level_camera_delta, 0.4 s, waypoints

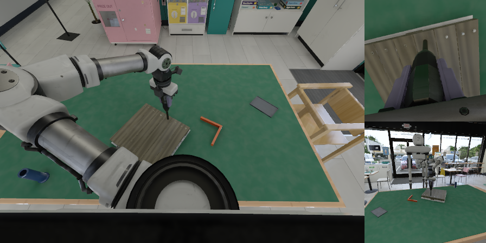R -78 510 431, -1 100 0, 84 1 -55, 34. Base. Camera 700, 0 84 54, 100 0 0

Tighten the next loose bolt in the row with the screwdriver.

R500505500500500499490
